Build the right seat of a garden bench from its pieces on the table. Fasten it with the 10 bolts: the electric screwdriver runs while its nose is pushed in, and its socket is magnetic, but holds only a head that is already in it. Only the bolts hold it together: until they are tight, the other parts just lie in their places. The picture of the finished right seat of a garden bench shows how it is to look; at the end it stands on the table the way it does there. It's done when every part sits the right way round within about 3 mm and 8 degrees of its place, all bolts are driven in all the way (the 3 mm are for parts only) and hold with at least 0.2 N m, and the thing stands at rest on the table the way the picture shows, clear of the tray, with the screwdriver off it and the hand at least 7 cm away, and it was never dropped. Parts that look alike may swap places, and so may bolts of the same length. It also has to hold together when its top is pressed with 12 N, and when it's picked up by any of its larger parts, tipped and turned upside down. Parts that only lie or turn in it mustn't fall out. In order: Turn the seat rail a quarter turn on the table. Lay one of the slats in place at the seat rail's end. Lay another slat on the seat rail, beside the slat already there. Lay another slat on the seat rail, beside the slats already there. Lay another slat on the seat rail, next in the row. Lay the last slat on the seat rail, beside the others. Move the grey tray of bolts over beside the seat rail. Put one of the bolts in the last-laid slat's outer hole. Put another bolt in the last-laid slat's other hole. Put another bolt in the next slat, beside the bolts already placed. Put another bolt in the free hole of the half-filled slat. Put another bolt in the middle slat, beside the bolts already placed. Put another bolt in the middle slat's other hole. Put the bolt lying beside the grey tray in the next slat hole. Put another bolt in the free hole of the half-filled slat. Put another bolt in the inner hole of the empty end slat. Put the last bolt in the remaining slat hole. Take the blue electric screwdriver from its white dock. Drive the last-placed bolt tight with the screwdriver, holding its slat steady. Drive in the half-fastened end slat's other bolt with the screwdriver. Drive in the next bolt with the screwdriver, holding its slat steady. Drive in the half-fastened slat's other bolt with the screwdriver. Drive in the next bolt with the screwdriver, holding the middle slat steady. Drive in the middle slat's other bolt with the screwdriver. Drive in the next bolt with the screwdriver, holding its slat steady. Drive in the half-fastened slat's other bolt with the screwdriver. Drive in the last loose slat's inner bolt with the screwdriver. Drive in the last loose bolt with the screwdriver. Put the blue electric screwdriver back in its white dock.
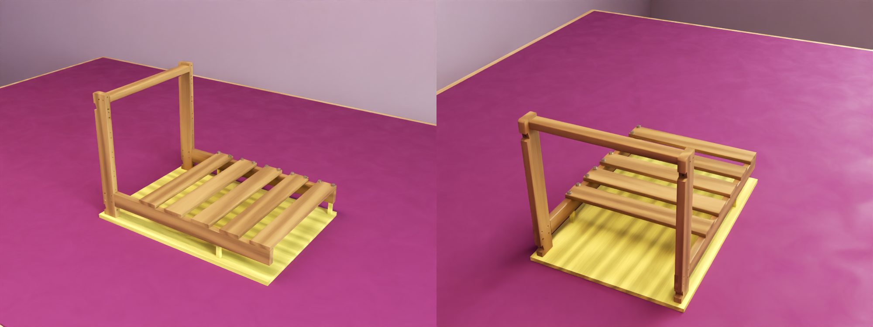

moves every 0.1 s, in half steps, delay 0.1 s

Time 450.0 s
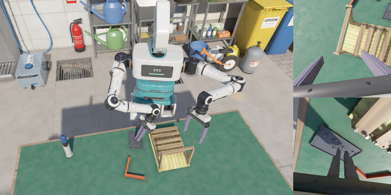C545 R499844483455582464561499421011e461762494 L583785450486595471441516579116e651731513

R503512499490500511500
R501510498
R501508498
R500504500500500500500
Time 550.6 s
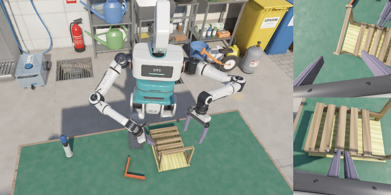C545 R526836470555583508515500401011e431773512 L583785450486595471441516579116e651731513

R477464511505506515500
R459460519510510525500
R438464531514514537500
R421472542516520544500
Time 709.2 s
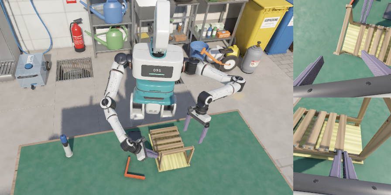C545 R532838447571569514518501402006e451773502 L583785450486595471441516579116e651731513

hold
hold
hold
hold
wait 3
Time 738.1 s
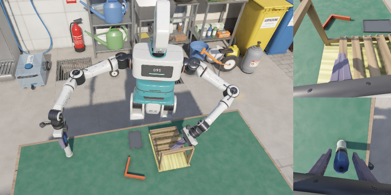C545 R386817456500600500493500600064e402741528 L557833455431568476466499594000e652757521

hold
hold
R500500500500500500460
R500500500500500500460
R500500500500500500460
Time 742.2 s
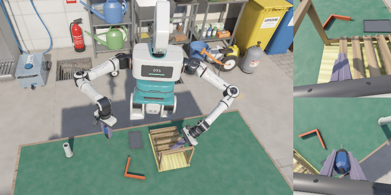C545 R458786454500600501419499558034e413731513 L557833455431568476466499594000e652757521

R599504491500466500500
R599502491500466500500
R601504492501466498500
R601504492499466497500
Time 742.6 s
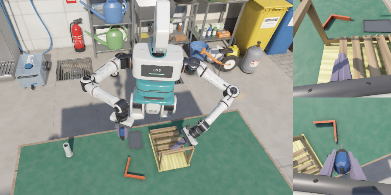C545 R481788452499600501406499534034e425731503 L557833455431568476466499594000e652757521

R598504493498466499500
R595502496500466500500
R595502496500466500500
R598502493498466499500
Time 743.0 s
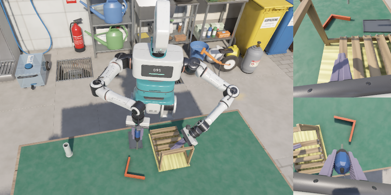C545 R502789450499600501400499508034e441731494 L557833455431568476466499594000e652757521

R600502494498466499500
R599500496499468497500
R585506499499472497500
R568514499498476499500
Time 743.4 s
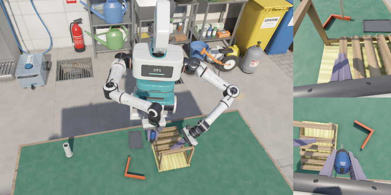C545 R524790449500600501401500483034e460731489 L557833455431568476466499594000e652757521

R547522500500484500500
R528528499500492500500
R513528498
R504526501
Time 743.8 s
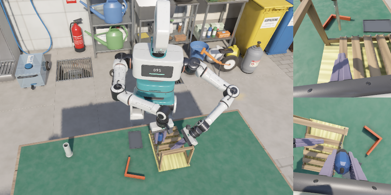C545 R533796449499600501404499473034e471733489 L557833455431568476466499594000e652757521

R501518503
R500510500
R500504500
hold
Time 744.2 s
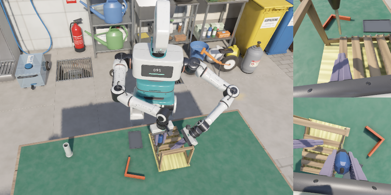C545 R533800449499600500404500473034e471735489 L557833455431568476466499594000e652757521

hold
hold
R500498500
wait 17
L500502500
L500506500500502500500
L499508502
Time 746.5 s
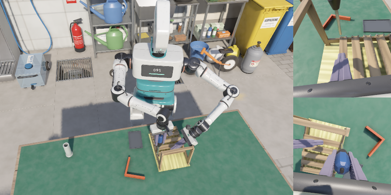C545 R533800449499600500404500473034e471735489 L557833455431568476466499594000e652757521

L499508502
L500508500
L500508500
L501508498
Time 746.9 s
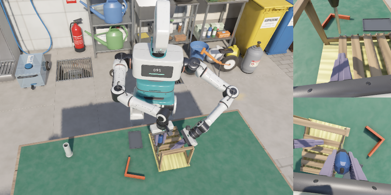C545 R533800449499600500404500473034e471735489 L557835455431568476467499594000e652758521

L501506498
L500504500
L499504502
L501504503
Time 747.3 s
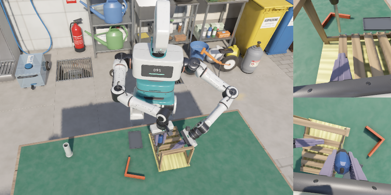C545 R533800449499600500404500473034e471735489 L557836455431568476467499594000e651759521

L502506501
hold
hold
hold
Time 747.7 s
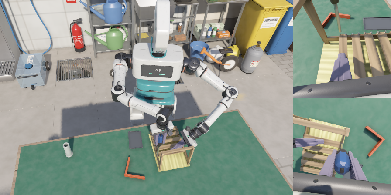C545 R533800449499600500404500473034e471735489 L557836455431568476466499594000e651759521

hold
hold
hold
Le498534518
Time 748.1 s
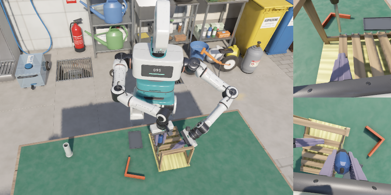C545 R533800449499600500404500473034e471735489 L557836455431568476466499594000e651759521

hold
hold
hold
hold
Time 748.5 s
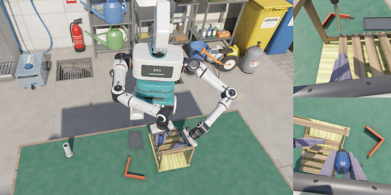C545 R533800449499600500404500473034e471735489 L557836455431568476466499594000e651763523

hold
hold
hold
hold
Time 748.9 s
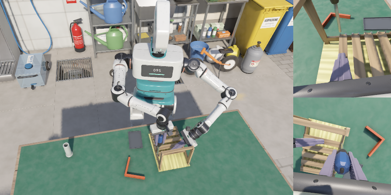C545 R533800449499600500404500473034e471735489 L557836455431568476466499594000e651763523

hold
hold
hold
hold
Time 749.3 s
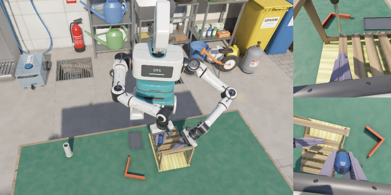C545 R533800449499600500404500473034e471735489 L557836455431568476466499594000e651763523

hold
hold
hold
hold
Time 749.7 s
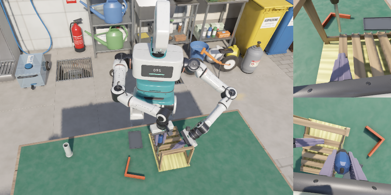C545 R533800449499600500404500473034e471735489 L557836455431568476466499594000e651763523

hold
hold
hold
hold
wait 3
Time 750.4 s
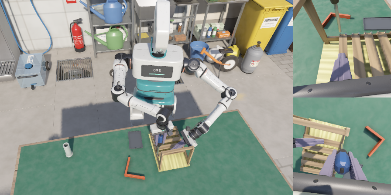C545 R533800449499600500404500473034e471735489 L557836455431568476466499594000e651763523

hold
hold
hold
hold
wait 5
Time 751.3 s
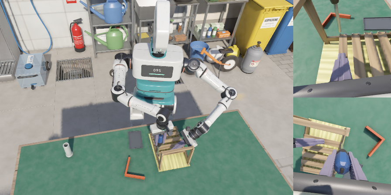C545 R533800449499600500404500473034e471735489 L557836455431568476466499594000e651763523

hold
hold
hold
hold
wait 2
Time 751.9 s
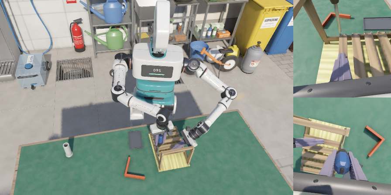C545 R533800449499600500404500473034e471735489 L557836455431568476466499594000e651763523

hold
hold
hold
hold
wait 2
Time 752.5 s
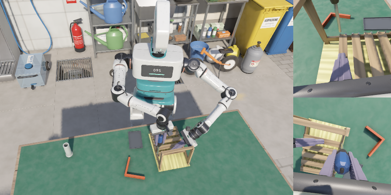C545 R533800449499600500404500473034e471735489 L557836455431568476466499594000e651763523

hold
hold
R500502500
R500506500
R503510499
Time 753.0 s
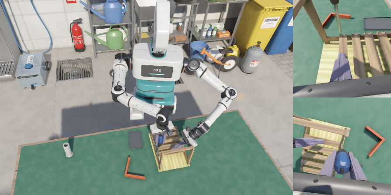C545 R533800449499600500404500473034e471736489 L557836455431568476466499594000e651763523

R503510499
R503508499500498500500
R501506498
R501506498
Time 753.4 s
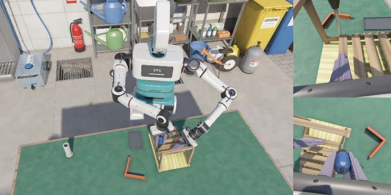C545 R534803449499600500404500472034e471737489 L557836455431568476466499594000e651763523

R501510498
R501512498
R500512500
R500510500
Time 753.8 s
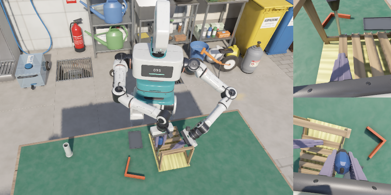C545 R534804449499600500404499472034e472737489 L557836455431568476466499594000e651763523

R501512498
R500514500
R500514500
R500514500
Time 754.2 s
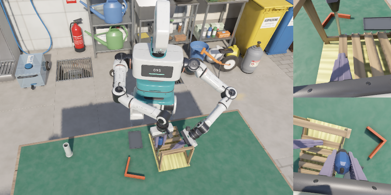C545 R534804449499600500404499472034e472738489 L557836455431568476466499594000e651763523

R500514500
hold
R499514502
R500514500
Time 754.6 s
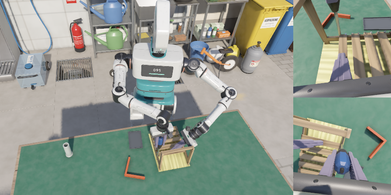C545 R534805449499600500404499472034e472738489 L557836455431568476466499594000e651763523

hold
R500516500
R500516500
hold
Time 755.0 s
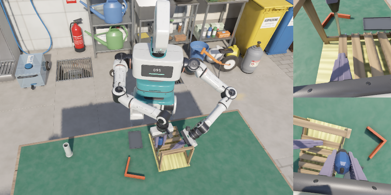C545 R534805449499600500404499472034e472738489 L557836455431568476466499594000e651763523

R500516500
R500518500
hold
hold
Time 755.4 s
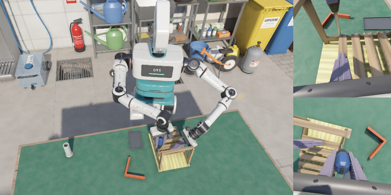C545 R534805449499600500404499472034e472738489 L557836455431568476466499594000e651763523

R500518500
hold
hold
hold
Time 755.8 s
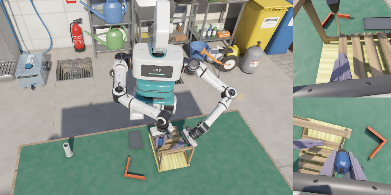C545 R534805449499600500404499472034e472738489 L557836455431568476466499594000e651763523

hold
hold
L500506500
hold
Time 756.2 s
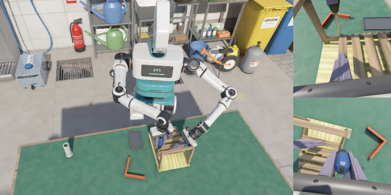C545 R534805449499600500404499472034e472738489 L557836455431568476466499594000e651763523

hold
hold
hold
hold
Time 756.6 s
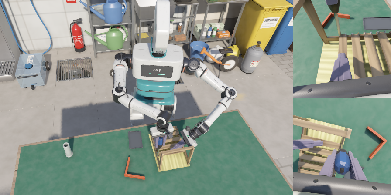C545 R534805449499600500404499472034e472738489 L557836455431568476466499594000e651763523

hold
hold
hold
hold
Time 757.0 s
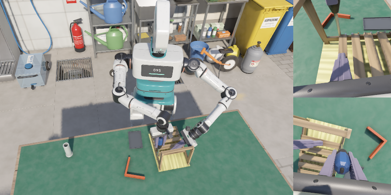C545 R534806449499600500404499472034e472738489 L557836455431568476466499594000e651763523

hold
hold
hold
hold
